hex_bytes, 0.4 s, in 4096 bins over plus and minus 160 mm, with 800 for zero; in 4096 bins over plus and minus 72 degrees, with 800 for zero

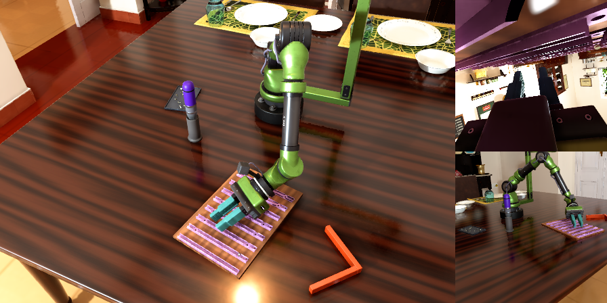R -56 774 588, -81 45 -39, 43 0 -90, 26. Camera 819, -3 68 74, 100 4 0

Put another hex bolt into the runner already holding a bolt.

79D3778AFABB8D19A6BA6
